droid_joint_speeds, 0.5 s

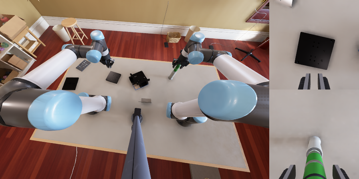R joints -4 -7 121 113 90 -4, 476 -317 190, 1 1 -100, 0 -100 -1, 58. L joints -2 -19 127 108 90 -2, 401 301 201, 0 0 -100, 0 -100 0, 12. Camera -100 7 842, 42 5 -91, 12 -99 0

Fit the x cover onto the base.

[0.00, -0.10, -0.28, -0.39, 0.00, 0.00, 0.32, 0.00, 0.00, 0.00, 0.00, 0.00, 0.00, 0.86]
